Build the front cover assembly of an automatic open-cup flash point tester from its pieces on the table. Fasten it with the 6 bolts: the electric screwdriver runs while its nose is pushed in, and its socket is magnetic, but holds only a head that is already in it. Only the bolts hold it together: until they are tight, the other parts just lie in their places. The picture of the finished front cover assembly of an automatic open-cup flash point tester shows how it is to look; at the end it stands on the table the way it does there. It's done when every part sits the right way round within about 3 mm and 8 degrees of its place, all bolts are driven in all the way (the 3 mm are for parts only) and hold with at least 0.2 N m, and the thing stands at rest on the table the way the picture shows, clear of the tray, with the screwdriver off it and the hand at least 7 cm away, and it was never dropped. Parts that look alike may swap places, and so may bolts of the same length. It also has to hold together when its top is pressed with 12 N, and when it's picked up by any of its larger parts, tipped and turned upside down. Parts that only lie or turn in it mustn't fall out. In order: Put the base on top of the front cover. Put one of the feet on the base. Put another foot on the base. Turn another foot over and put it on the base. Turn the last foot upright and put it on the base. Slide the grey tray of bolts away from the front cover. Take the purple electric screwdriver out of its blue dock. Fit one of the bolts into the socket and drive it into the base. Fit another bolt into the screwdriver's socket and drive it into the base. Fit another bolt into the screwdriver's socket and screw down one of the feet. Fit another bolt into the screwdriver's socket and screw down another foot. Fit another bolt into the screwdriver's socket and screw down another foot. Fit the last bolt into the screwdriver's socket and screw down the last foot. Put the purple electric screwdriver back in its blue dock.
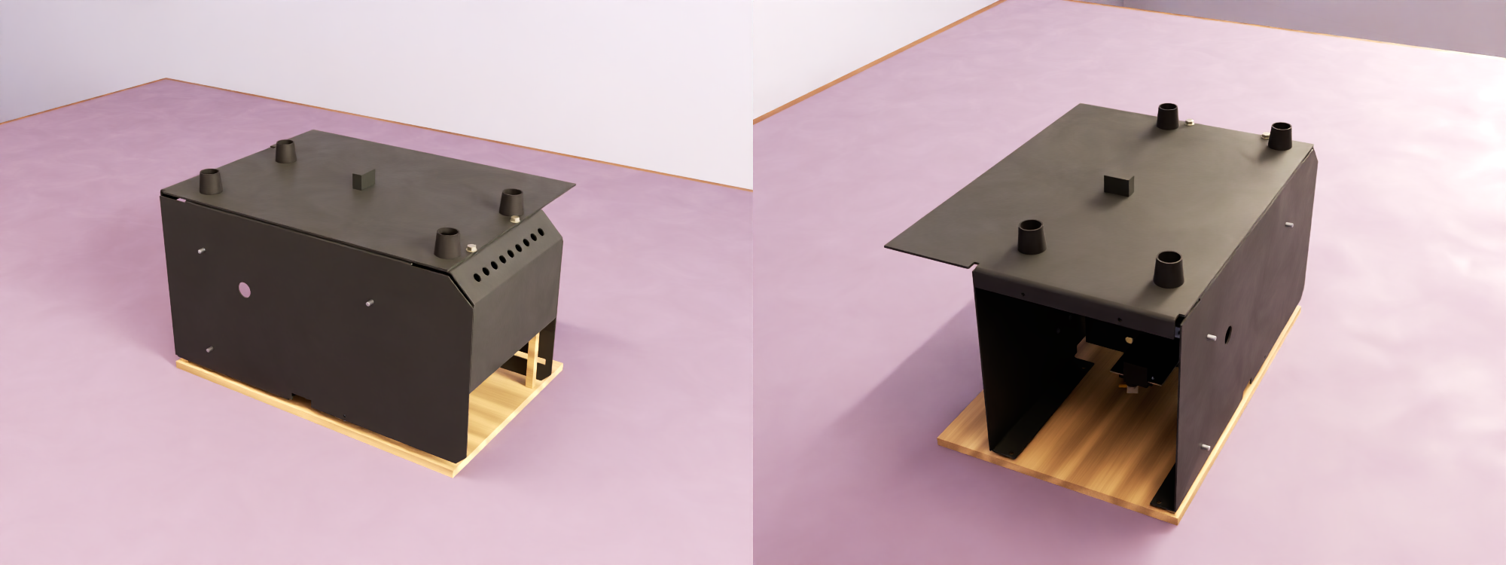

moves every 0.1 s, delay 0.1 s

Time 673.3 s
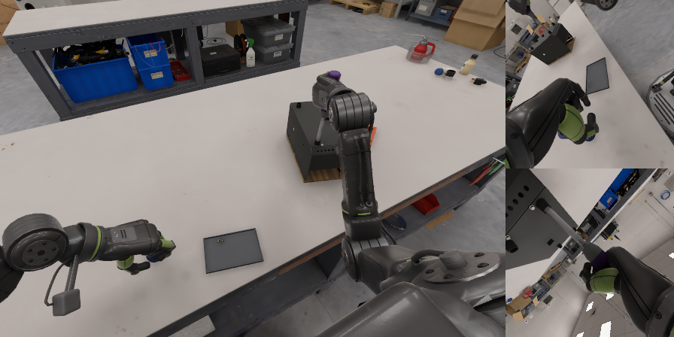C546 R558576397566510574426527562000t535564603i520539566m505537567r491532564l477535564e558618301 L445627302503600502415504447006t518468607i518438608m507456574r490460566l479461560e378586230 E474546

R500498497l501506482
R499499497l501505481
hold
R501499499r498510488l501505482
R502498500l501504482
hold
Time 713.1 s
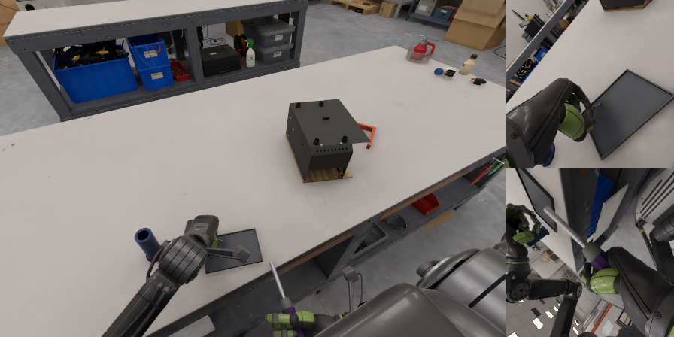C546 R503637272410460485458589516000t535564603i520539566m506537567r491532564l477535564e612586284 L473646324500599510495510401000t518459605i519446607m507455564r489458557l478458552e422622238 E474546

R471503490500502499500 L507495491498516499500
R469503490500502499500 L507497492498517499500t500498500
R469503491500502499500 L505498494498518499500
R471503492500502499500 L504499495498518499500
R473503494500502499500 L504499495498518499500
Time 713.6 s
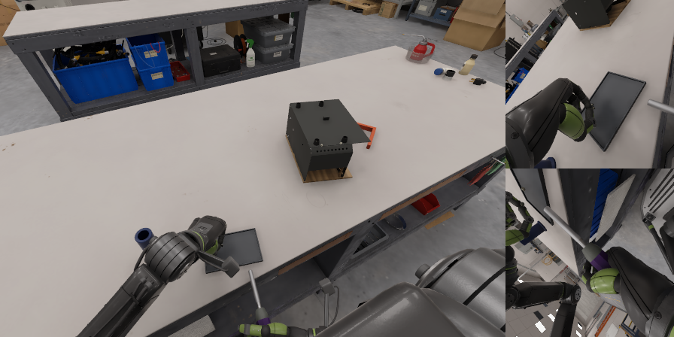C546 R488639267409460489458589517000t535564603i520539566m506537567r491532564l477535564e605601274 L476645320504600506464507407000t518459606i519446607m507455564r489458557l478458552e415619241 E474546

R481504498500502499500 L504500495498518499500
R490505504 L505500495498518498500i501504498
R497504504 L505500495498518498500
R499501502 L505501494498518499500
L506501493498518499500
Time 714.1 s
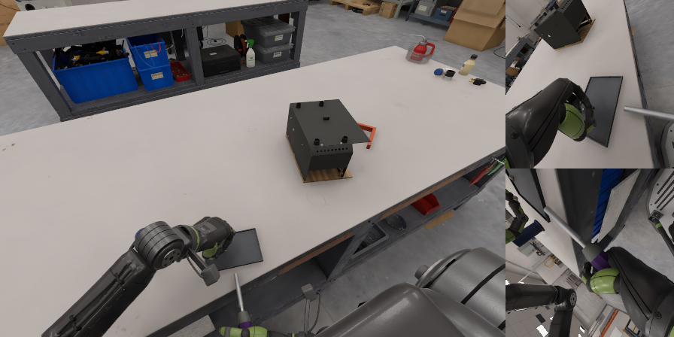C546 R481642268409460491459589518000t535564603i520539566m506537567r491532564l477535564e602606271 L480645317507600501435505424000t518459606i519446607m507455564r489458557l478458552e410614245 E474546

L506500493498518499500t500498499
L506500493498518499500
L506501494498518499500
L507501494498518499500
L507501493498518499500
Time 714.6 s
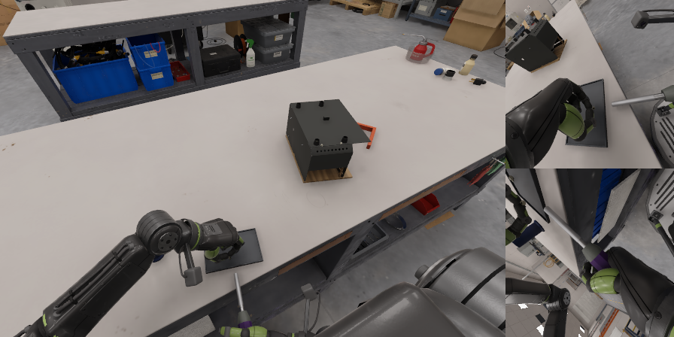C546 R481642268409460491459589518000t535564603i520539566m506537567r491532564l477535564e602606270 L483646313507600494413504451000t518459606i519446607m507455564r489458557l478458552e410609251 E474546

Rr498510488 L506500494498517499500
L505501495498516499500
L504503496498513499500
L502507497499507500500
L500506498
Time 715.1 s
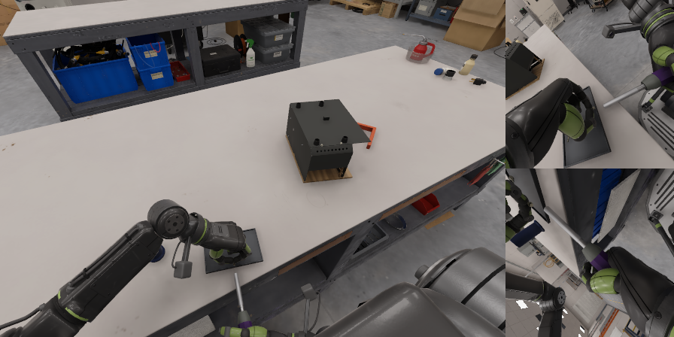C546 R481642268409460491459589518000t535564603i520539566m506537567r491532564l477535564e602606270 L487647310506599489403504478000t518459606i519446607m507455564r489458557l478458552e412608256 E474546

L500502499500501500500
Rm499509491
Ri501507491
hold
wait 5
Rm500509490 L499501498
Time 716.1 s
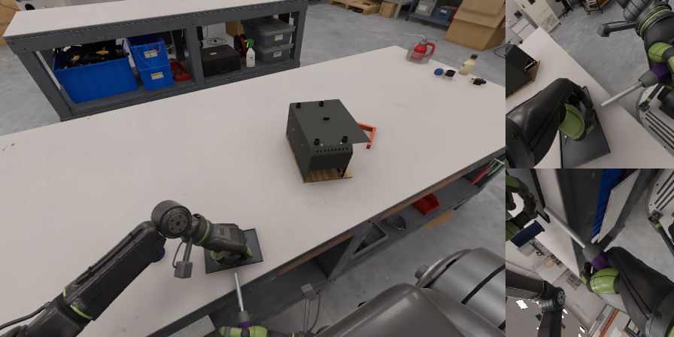C546 R481642268409460491459589518000t535564603i520539566m505537567r491532564l477535564e602606270 L487649310506599489402504479000t518459606i519446607m507455564r489458557l478458552e413608256 E474546

L499504497
Rr499511488 L499505498
L499505499
hold
hold
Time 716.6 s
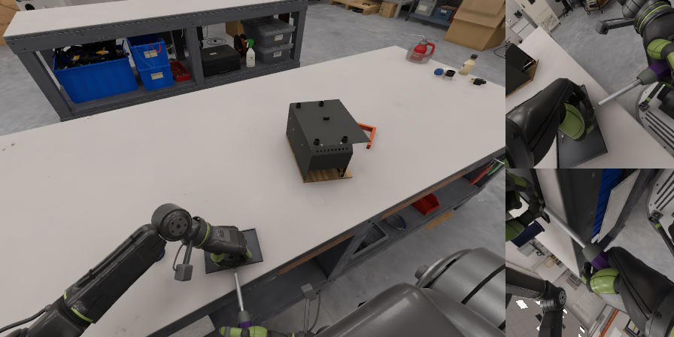C546 R481642268409460491459589518000t535564603i520539566m505537567r491532564l477535564e602606271 L487651310506599489402504479000t518459605i519446607m507455564r489458557l478458552e413608255 E474546

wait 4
L500502499t501496499i501505497
L500503499m500500499
Lr500499499
Ll501500499
Ri500508491
hold
Rl501504482
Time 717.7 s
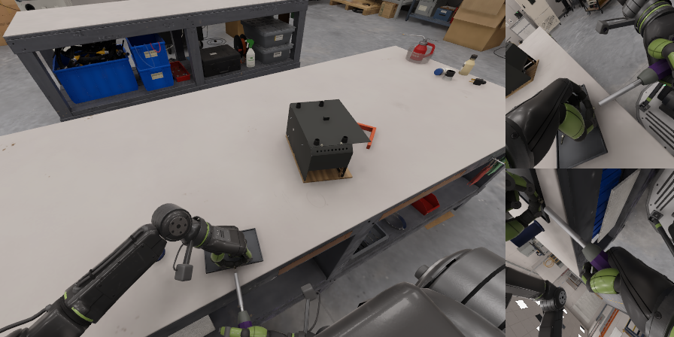C546 R481642268409460491459589518000t535564603i520539566m505537567r491532564l476535564e602606271 L487651310506599489402504479000t518459605i520446607m507455563r490457556l478458551e413609255 E474546

hold
hold
hold
hold
Rl501503482
hold
hold
hold
hold
Rm499508490
Ri501507491
hold
Rl501504482
hold
hold
Rm500508490
hold
hold
Rl502504482
hold
Rr498510488
hold
Rl501506482
hold
Rl500505481
hold
Rl500506482
Rl501505481
hold
hold
hold
hold
Rl501506482
Rl501505481
hold
hold
Rl501504482
hold
Ri500508491r499511488
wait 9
Ri501508491
Rl502504482
hold
hold
Rl501505481
R499500501l500506482 Lt501496499
R499502504l500505481
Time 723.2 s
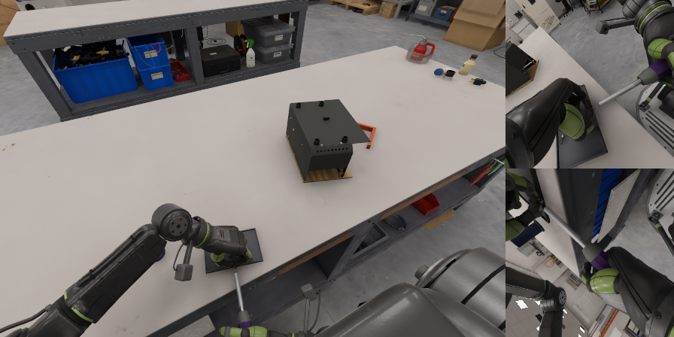C546 R481642268409460491459589518000t535564603i520539566m505537567r491532564l477535564e602606271 L487651310506599489402504479000t518459605i520446607m507455563r490457556l478458551e413609255 E474546

R499502506m499509490l500506482
R499501505l501505481
R499499504
R499499503
R499499502m500509490l501505482
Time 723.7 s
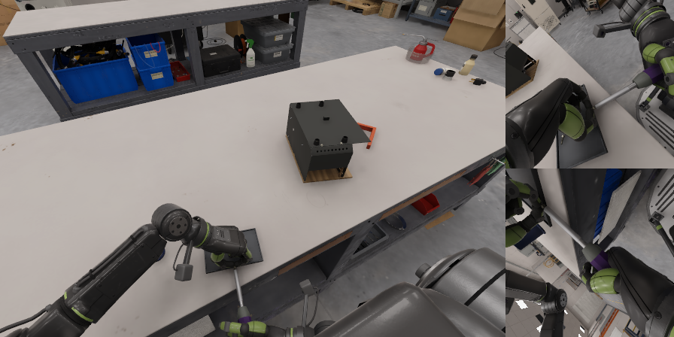C546 R481642270409460491459589518000t535564603i520539566m505537567r491532564l477535564e601606273 L487651310506599489402504479000t518459605i520446607m507455563r490457556l478458551e413609255 E474546

R499499501l500505481
R499499502
R498499503
R498500503l501505481
R498500505l501506482
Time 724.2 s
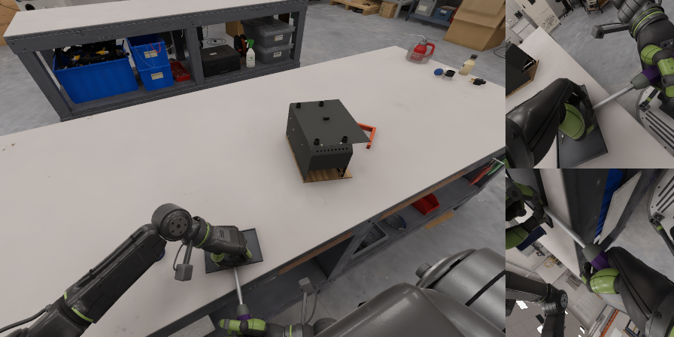C546 R480642272409460491459589518000t535564603i520539566m505537567r491532564l476535564e601606274 L487651310506599489402504479000t518459605i520446607m507455563r490457556l478458551e413609255 E474546

R497499507l501505481
R497499509
R497500508
R497500506l502504482
Lt501498500i500503498
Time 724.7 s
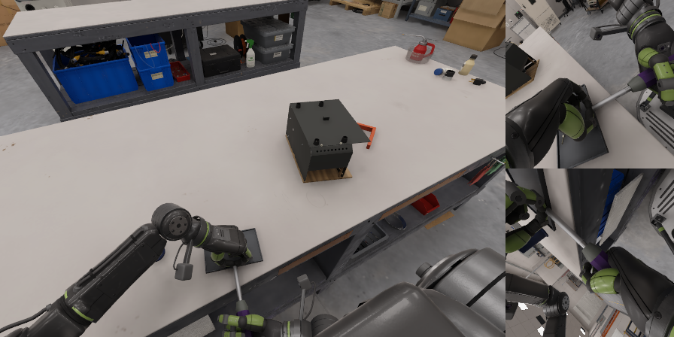C546 R480643274409461491460590519000t535564603i520539566m505537567r491532564l477535564e601607274 L487651311506599489402504479000t518459605i520446607m507455563r490457556l478458551e413608255 E474546

Lt501498499m500500501r500501501l500501501
Lm500500502r500501502l500501502
Rr498510488 Lt502497499
R499499503 Li501504497
R500498500 Lt502496498i501505497m500500499r500499499l501499499
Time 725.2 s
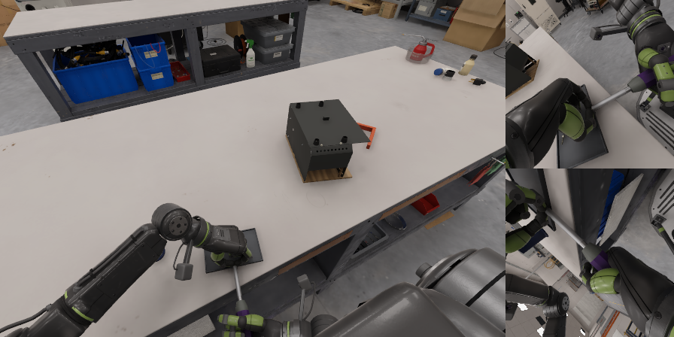C546 R479643274408461492460590519000t535564603i520539566m505537567r491532564l477535564e600607274 L487651311506599489402504479000t517459605i519446607m507456565r490458558l478459553e413609256 E474546

R501498498l501504482 Lr500499498
R501499498 Ll500499499
R501499498 Lt502497499
R500499498
R500499498
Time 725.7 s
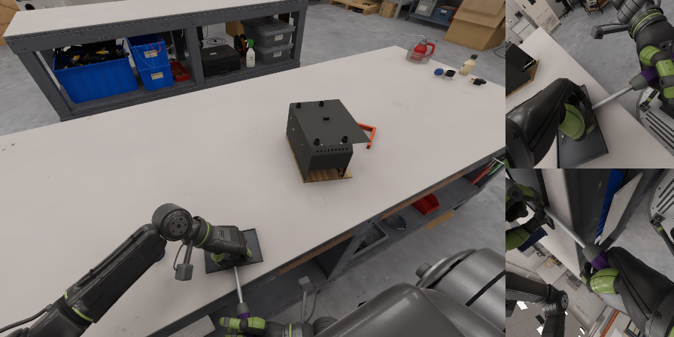C546 R480642272409460491459589519000t535564603i520539566m505537567r490532564l477535564e601606274 L487651310507599489402504479000t518459605i519446607m507456564r490457556l478458551e413609255 E474546

R500499498
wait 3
Rr499511488
Lm500499499
R500498500
Lt500498499i500503498
Lt500499500i500501500m500501501
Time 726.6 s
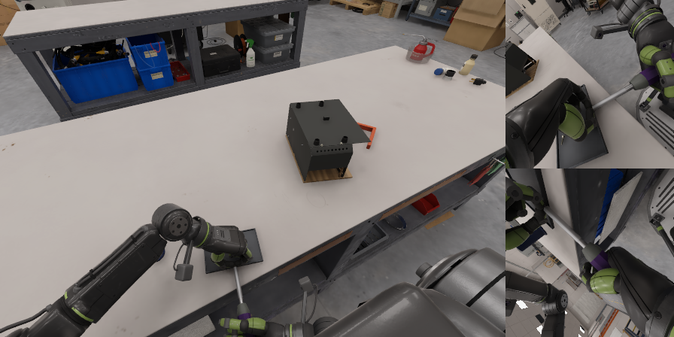C546 R481642272409460490459589518000t535564603i520539566m505537567r491532564l477535564e601606274 L487651310506599489402504479000t519459605i519446607m507455563r490457556l478458551e413609255 E474546

Lt500502500i500498500
Lt500504500i500496500
hold
hold
Lt500504502i499497501
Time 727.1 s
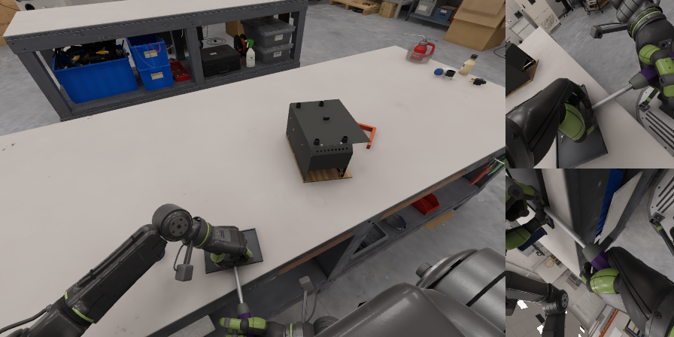C546 R481642272409460491459589518000t535564603i520539566m505537567r491532564l477535564e601606274 L487651310506599489402504479000t518461604i519444605m507456564r490457556l478458551e413609255 E474546

L498500498t500504503i499496502
R499499500 L498499499t500507503i499494502m500500503r500501502l500501502
Ri501507491 L499498499t500508503i499494502m500500506r500502504l500501503
Rm500509491 L499495500t499508503i499495502m499501507r500503504l501502505
L498490502t499506502i499499501m499500506r500501505l501501503
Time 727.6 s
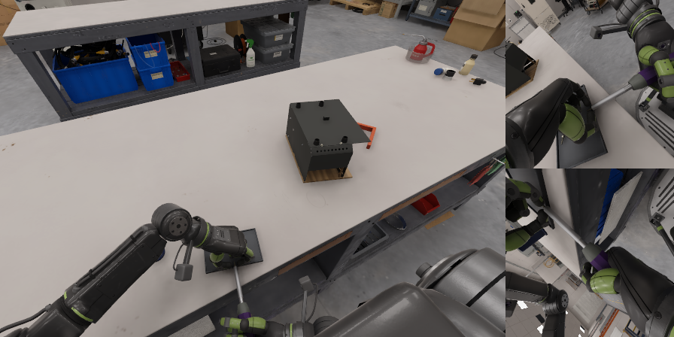C546 R481642272409460491459589518000t535564603i520539566m506537567r491532564l477535564e601606274 L487650310506599489402503479008t518469607i518437608m507456569r490459560l478459554e413608255 E474546

R499498498 L498485504t499501500i500501500m499500505r500501504l501502503
R499497494 L498483504t500498499m500500502r500500504l501501503
R500496490 L498486503t500497499m500500502r500500502
R501494490 L499492501i500501500r500500502
R501494492m499509490 Ll500500501
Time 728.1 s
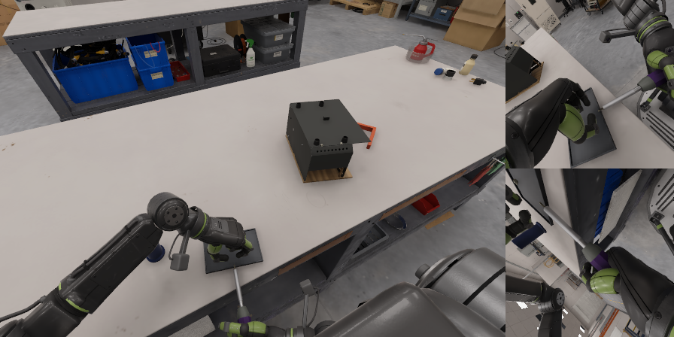C546 R481641269409460491459589518000t535564603i520539566m506537567r491532564l477535564e602606271 L486643312506599489402504479007t518469607i518437608m506457574r490460565l479461559e412606258 E474546

R501497495 Lt500499500l500500501
Lr500500501
hold
R499499500
hold
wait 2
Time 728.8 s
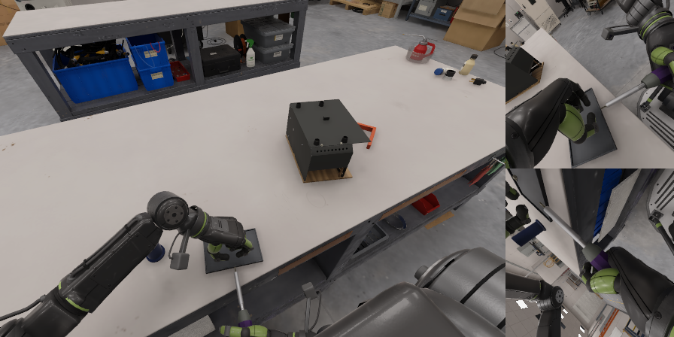C546 R481640268409460491459589518000t535564603i520539566m505537567r491532564l477535564e603606270 L486643312506599489402504479006t518468607i518438608m506457574r490460566l479461560e412606258 E474546

hold
hold
hold
Ri500508491
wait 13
Rm500508490
hold
hold
hold
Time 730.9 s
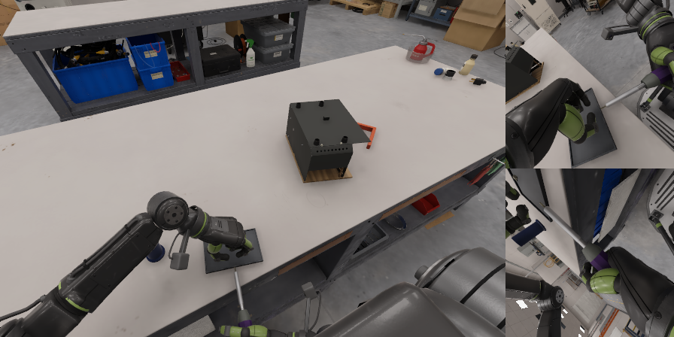C546 R481640268409460491459589518000t535564603i520539566m506537567r491532564l477535564e603606270 L486643312506599489402504479006t518468607i518438608m506457574r490460566l479461560e412606258 E474546

Ri501507491
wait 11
Rr498510488
hold
hold
hold
hold
hold
hold
hold
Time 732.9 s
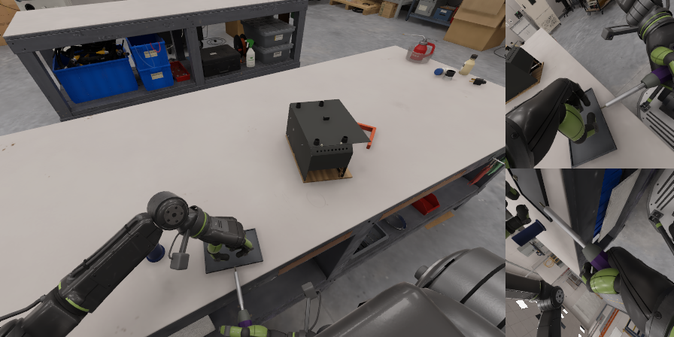C546 R481640268409460491459589518000t535564603i520539566m506537567r491532564l477535564e603606270 L486643312506599489402504479006t518468607i518438608m506457574r490460566l479461560e412606258 E474546

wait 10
Rr499511488
hold
hold
hold
hold
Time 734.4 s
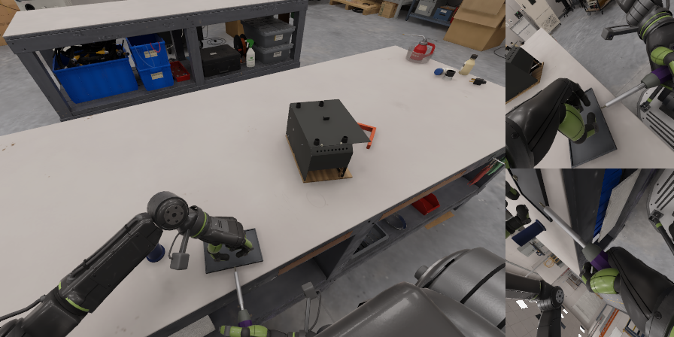C546 R481640268409460491459589518000t535564603i520539566m506537567r491532564l477535564e603606270 L486643312506599489402504479006t518468607i518438608m506457574r490460566l479461560e412606258 E474546

hold
Ri500508491
hold
hold
hold
hold
Rm499509490
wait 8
Ri501507491
hold
hold
hold
Rm500509490
hold
hold
hold
hold
hold
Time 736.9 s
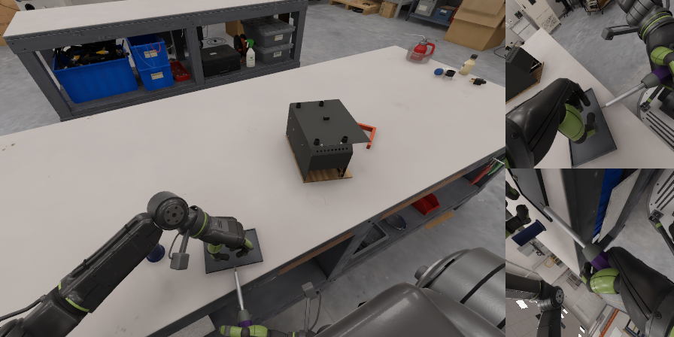C546 R481640268409460491459589518000t535564603i520539566m505537567r491532564l477535564e603606270 L486643312506599489402504479006t518468607i518438608m506457574r490460566l479461560e412606258 E474546

hold
hold
Rr498510488
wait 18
Rr499511488
hold
hold
hold
hold
hold
hold
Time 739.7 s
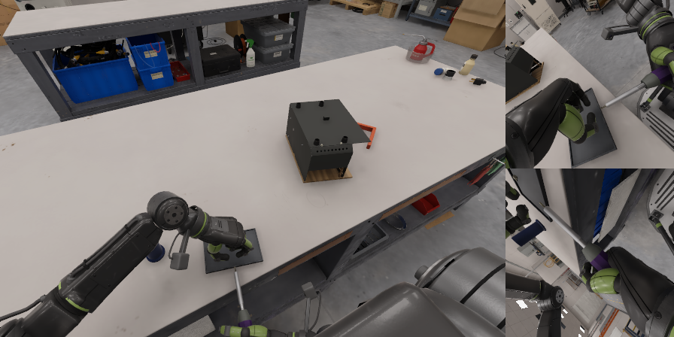C546 R481640268409460491459589518000t535564603i520539566m506537567r491532564l477535564e603606270 L486643312506599489402504479006t518468607i518438608m506457574r490460566l479461560e412606258 E474546

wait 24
Rr498510488
hold
hold
hold
hold
hold
hold
hold
hold
hold
hold
hold
hold
Ri500508491 L499499499
Rm499509490 L490496497501497500500
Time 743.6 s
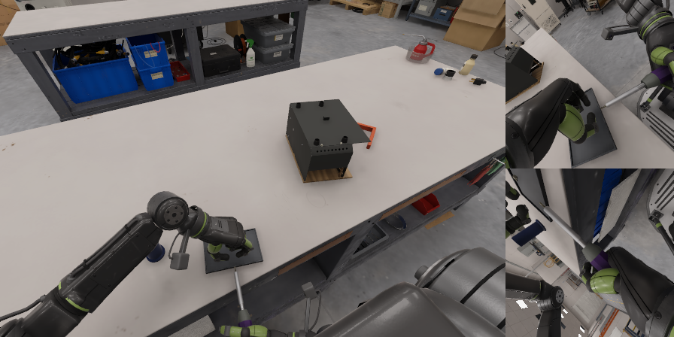C546 R481640268409460491459589518000t535564603i520539566m505537567r491532564l477535564e603606270 L486643312506599489402504479006t518468607i518438608m506457574r490460566l479461560e412606258 E474546

L478492494502495500500
L466488491503492501500
L458484489503490501500
R496494503499502502500l501506482 L454482488503489501500
R493488509497504505500r499511488l500505481 L453481488503489501500
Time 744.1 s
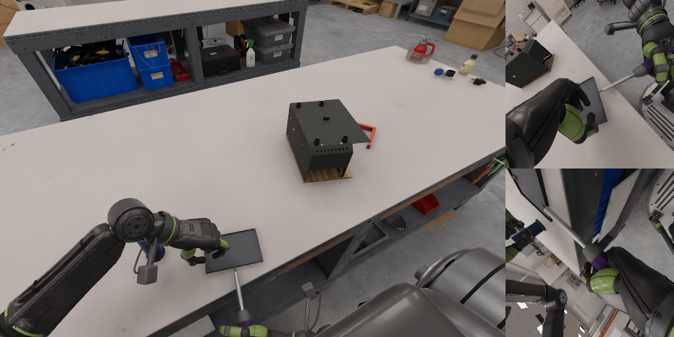C546 R481639269409459492458589518000t535564603i520539566m505537567r490532564l477535564e603606270 L467637308506600495407504464006t518468607i518438608m506457574r490460566l479461560e397604245 E474546

R489482515495506508500l500506482 L454481488503490502500
R486477520493509511500 L455482488503490502500
R484474523493510513500l501505481 L462485490503491501500
R484474523493510513500 L472489492502493501500
R488474524492510513500m500509490e487513492 L484494496
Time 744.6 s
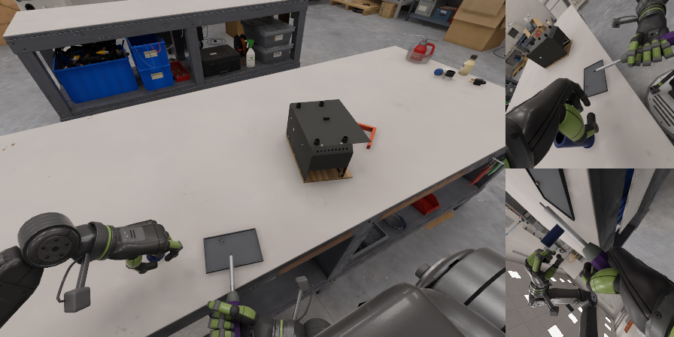C546 R474626281420441512442580515000t535564603i520539566m505537567r491532564l477535564e597612270 L446628302503600502415504448006t518468607i518438608m506457574r490460566l479461560e384597229 E474546

R494473526492510513500l501506482 L495498499500499500500e495495497
R500471530493510513500i501507491l501505481 L500499500
R504470532493510512500
R508472531493511512500
R510475529493512511500
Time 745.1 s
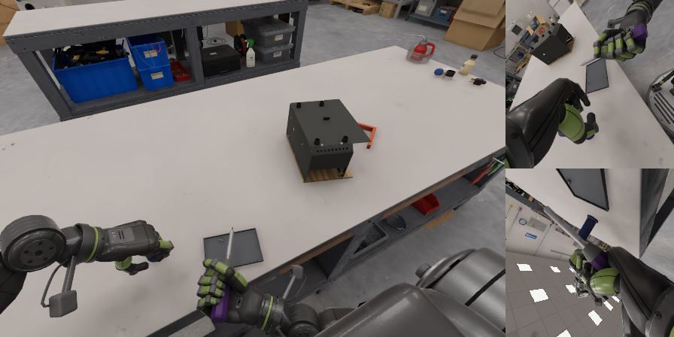C546 R475610298442426535427566518000t535564603i520539566m505537567r491532564l477535564e593615267 L444627302503600502415504447006t518468607i518438608m506457574r490460566l479461560e383596228 E474546

R513477530492512511500l501506482
R517477531492512511500l500505481
R520476532493512511500l501505481e497503487
R522476532493512511500l500505481
R522476532493512511500
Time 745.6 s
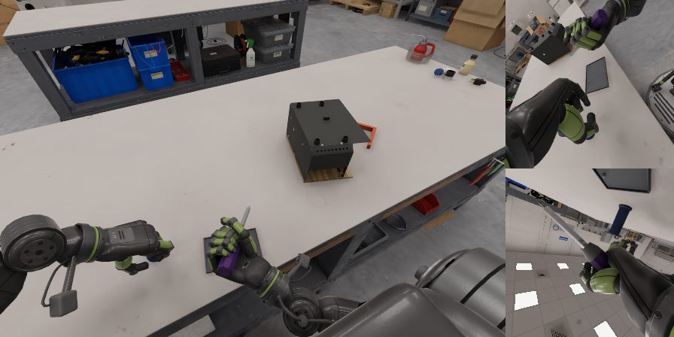C546 R486598316468423555419553527000t535564603i520539566m505537567r491532564l477535564e592617261 L444627302503600502415504447006t518468607i518438608m506457574r490460566l479461560e383596228 E474546

R522474533493512511500l501505482
R523473534493512511500l501505481
R524474534492512511500
R524474533492511511500
R524473532493511510500l501505482
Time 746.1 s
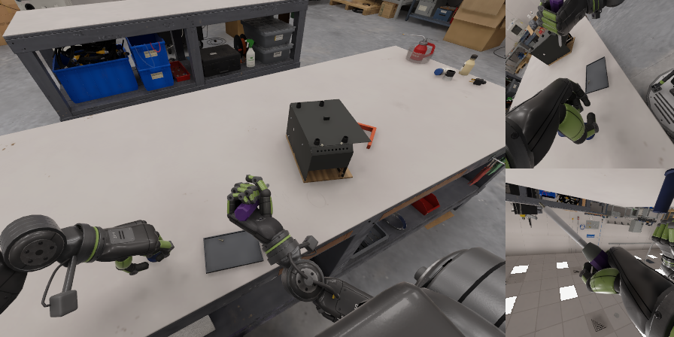C546 R500584336498428570417540539000t535564603i520539566m505537567r491532564l477535564e585621256 L444627302503600502415504447006t518468607i518438608m506457574r490460566l479461560e383596228 E474546

R525474534493512510500l501505481e485508517
R525477535492512511500
R525479536492512511500
R525480537493512511500
R525482539493511511500l501505482
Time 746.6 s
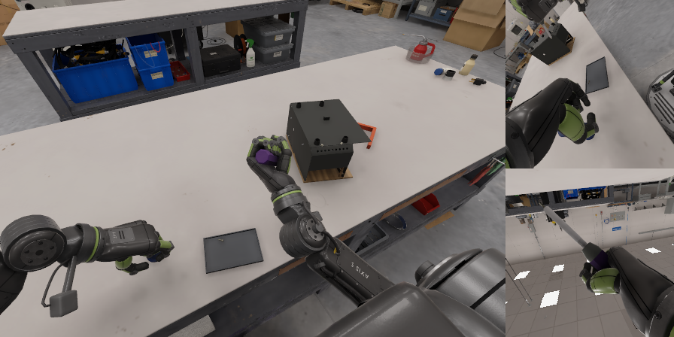C546 R513574354525439575420530551000t535564603i520539566m505537567r491532564l477535563e578624266 L444627302503600502415504447006t518468607i518438608m506457574r490460566l479461560e383596228 E474546

R525483540492510511500l500505481
R526485539492508509500l501505482
R527486538492505507500l500505481
R528489538492504506500l501506482
R528491539492503506500l501505481
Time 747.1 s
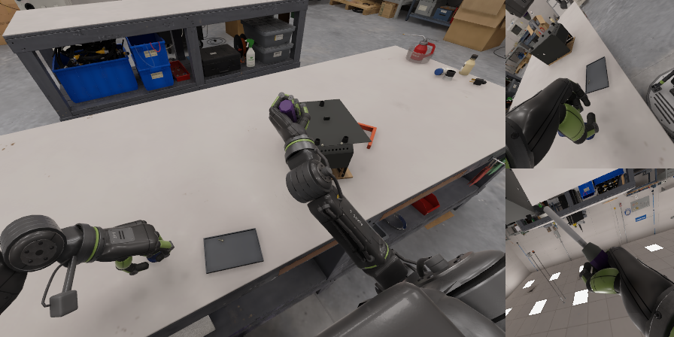C546 R530567378547458578424525560000t535564603i520539566m505537567r491532564l477535563e574620287 L444627302503600502415504447006t518468607i518438608m506457574r490460566l479461560e383596228 E474546

R527494540492503506500l501506482
R527496539492503506500l500505481
R527497539492503506500l501505482
R528497540492503506500l500505481
R528497541492503506500l501506482
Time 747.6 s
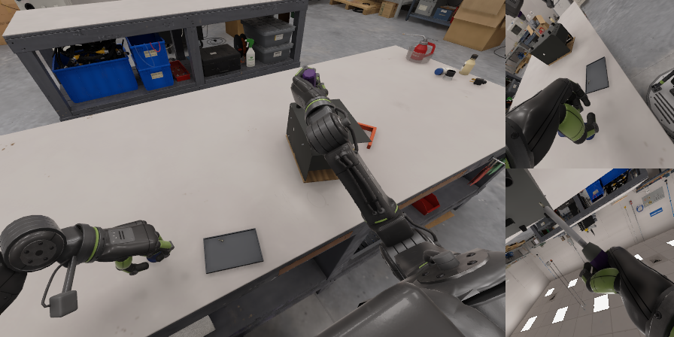C546 R544566398555473579424525560000t535564603i520539566m505537567r491532564l477535563e577613298 L444627302503600502415504447006t518468607i518438608m506457574r490460566l479461560e383596228 E474546

R527497542492503506500l500505481
R526497542493503506500l501506482
R526497541493503506500l500505481
R527497541492503506500l501506482
R527497541492503506500l501505481
